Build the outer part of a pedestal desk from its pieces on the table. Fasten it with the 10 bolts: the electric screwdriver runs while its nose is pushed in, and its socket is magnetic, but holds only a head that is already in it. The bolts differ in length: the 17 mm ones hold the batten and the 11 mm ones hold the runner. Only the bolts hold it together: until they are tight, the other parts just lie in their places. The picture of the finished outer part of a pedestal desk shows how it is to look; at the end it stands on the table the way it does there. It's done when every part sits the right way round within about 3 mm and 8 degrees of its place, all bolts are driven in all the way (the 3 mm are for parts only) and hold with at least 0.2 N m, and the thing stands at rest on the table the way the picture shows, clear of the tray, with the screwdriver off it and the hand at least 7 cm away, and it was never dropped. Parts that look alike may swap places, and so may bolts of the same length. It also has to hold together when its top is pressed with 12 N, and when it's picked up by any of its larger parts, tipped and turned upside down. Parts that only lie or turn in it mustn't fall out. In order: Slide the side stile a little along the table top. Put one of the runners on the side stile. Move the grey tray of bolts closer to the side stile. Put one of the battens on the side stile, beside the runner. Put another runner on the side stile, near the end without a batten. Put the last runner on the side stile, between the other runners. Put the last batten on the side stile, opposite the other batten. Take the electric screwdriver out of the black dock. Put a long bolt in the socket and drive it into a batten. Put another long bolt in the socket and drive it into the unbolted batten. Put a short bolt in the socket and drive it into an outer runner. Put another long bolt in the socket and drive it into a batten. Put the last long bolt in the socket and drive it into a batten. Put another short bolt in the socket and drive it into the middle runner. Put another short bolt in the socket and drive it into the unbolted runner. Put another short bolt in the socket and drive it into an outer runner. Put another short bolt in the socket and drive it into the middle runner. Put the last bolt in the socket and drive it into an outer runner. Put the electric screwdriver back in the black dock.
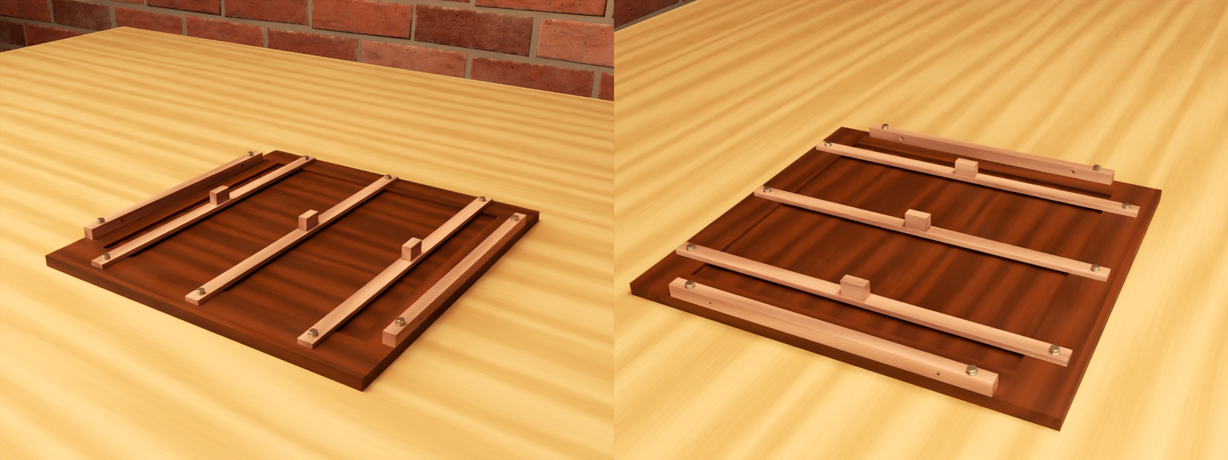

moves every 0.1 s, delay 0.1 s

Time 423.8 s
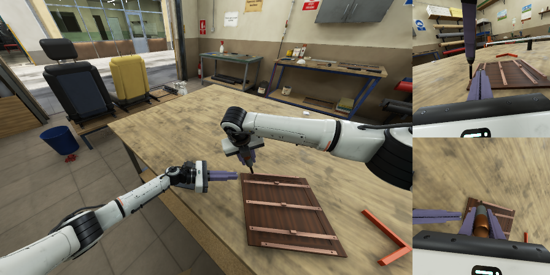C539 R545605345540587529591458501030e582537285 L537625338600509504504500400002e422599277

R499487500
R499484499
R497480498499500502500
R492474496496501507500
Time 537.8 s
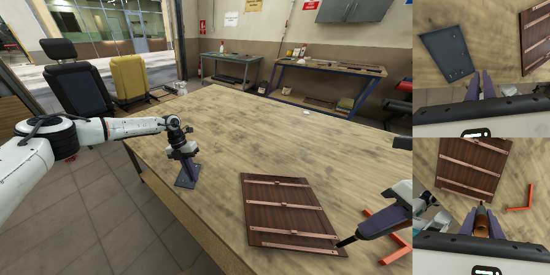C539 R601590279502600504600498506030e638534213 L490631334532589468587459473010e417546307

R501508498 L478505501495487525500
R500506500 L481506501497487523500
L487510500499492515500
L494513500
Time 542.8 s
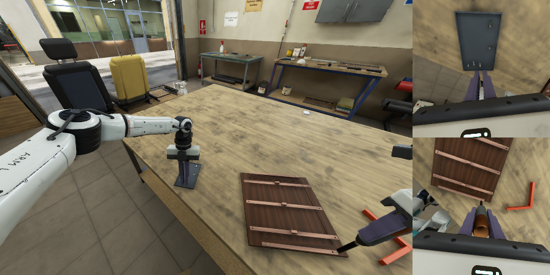C539 R603594277502600504600497506030e638536210 L479637334500593465600499497010e430544310

hold
hold
R500500501
R500501502
R500502501
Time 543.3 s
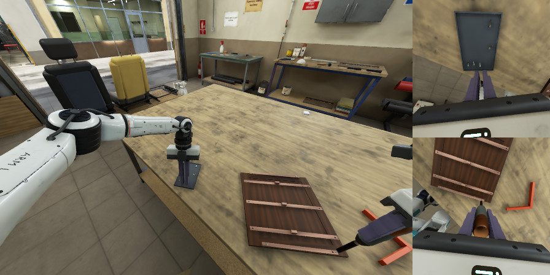C539 R603594277502600504600497506030e638536210 L479637334500593465600499497010e430544310

R501502501
R501502501
R500502500
R499502500 L500503500500503500500
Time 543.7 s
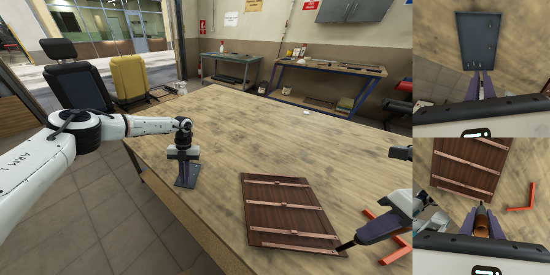C539 R603596278502600504600497506030e638536211 L479637334500593465600499497010e430544310

R500502500 L500508501500510500500
R500502500 L500510501500512500500
L499509501500508500500
R499502499 L499507500500504500500
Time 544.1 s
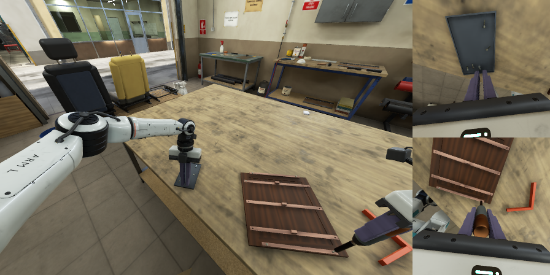C539 R603597278502600504600497506030e638536211 L478640334496593465599499484010e433546310

R499504499 L499505500
R500505500 L500503501
R500504500 L500503501
R500503500 L500502500
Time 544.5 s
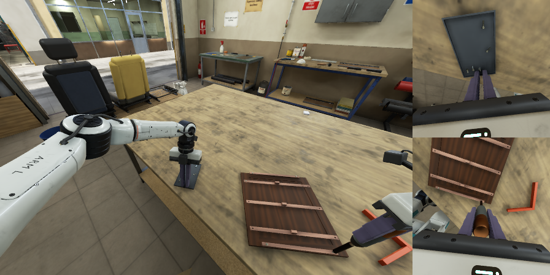C539 R603599278502600504600497506030e638536211 L478643334495593465598499482010e434548310

hold
hold
L500501500500500500490
hold
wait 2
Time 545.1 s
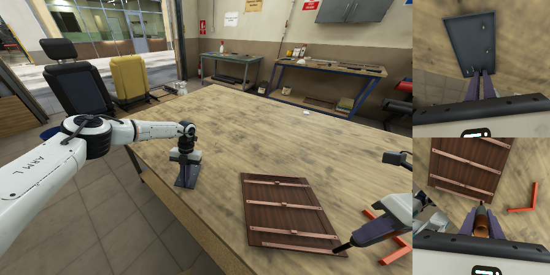C539 R603599278502600504600497506030e638536211 L478643335495593465598499482010e434548310

hold
hold
hold
hold
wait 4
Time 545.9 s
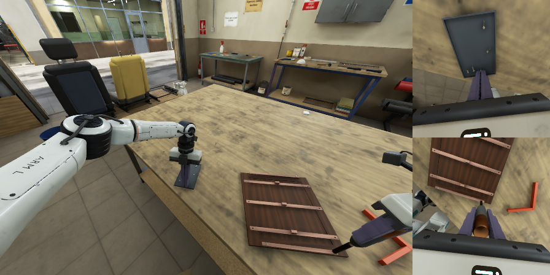C539 R603599278502600504600497506030e638536211 L478643335495593465598499482002e434548310

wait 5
R500502500 L501497501
R500504499 L502491504500501500500
R500506499 L502489508501508500500
R500507499 L502493511501519500500
R500507499 L501497513501527500500
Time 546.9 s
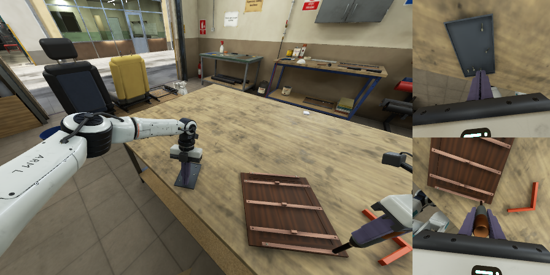C539 R603600278503600504600497506030e638537210 L478640336493594466597499477002e436547310

L500499515501529500500
R499507498 L501500517501529500500
R500507497 L502500518500529501500
L502502516499526501500
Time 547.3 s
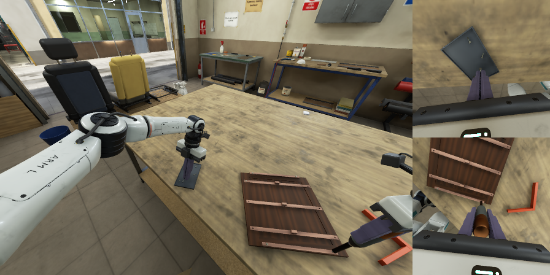C539 R603600278503600505600497506030e638537210 L477639343480594473579499439002e445547311

R501506498 L501505512499520501500
L501507507500512501500
R501507499 L501507504
L501507501
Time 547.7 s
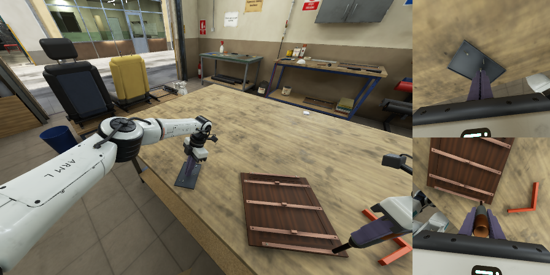C539 R603601278502600505600497506030e638537210 L477641349471593479557499418002e453550310

L501505500500500500500
L501503501500500500514
R500506500 L500501501500500500508
hold
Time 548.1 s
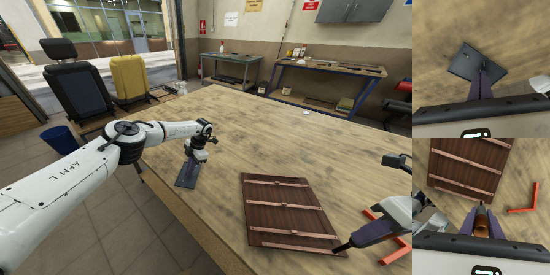C539 R603601278502600505600497506030e638537210 L477643349471593479556499417002e455551309

R500506499
hold
hold
hold
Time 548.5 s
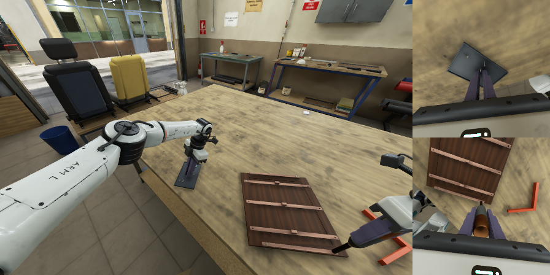C539 R603601278503600505600497506030e638537210 L477643349471593479556499417009e454551309

hold
hold
R500506498
L501500500501500499500
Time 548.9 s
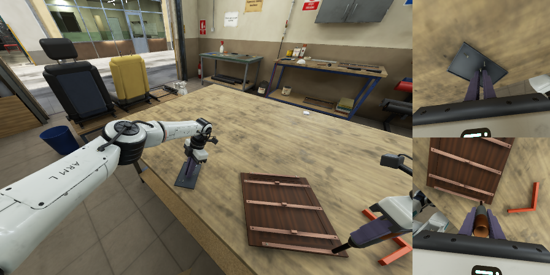C539 R603601278503600505600497506030e638537210 L477643349471593479556499417009e454551309

L501499500502500496500
R500506499 L500498501504500494500
L500498501505500492500
R500506499 L501499500506500491500
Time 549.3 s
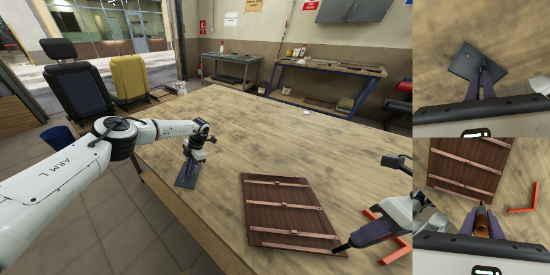C539 R603601278503600505600497506030e638537210 L477643349476595483556499417009e448548310

L501500501506500490500e468488500
L500501500505500490500
R500507498 L500502500505500491500
L501503500505500492500
